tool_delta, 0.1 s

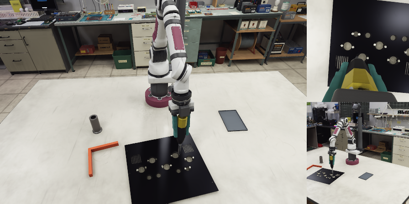R 87 530 479, 4 99 -17, -98 0 -22, 33. Camera 675, -2 62 78, 100 3 0

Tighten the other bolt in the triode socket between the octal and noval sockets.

R500499504500501500467
